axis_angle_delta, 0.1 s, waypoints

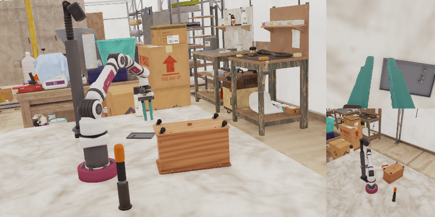R 314 364 122, 1 -18 -98, -89 44 -9, 22. Camera -60 -1504 608, 23 95 -22, 96 -25 -8

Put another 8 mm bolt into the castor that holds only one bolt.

position: -1.4 2.5 -1.7; rotation: 0.15 0.20 0.97 5.9
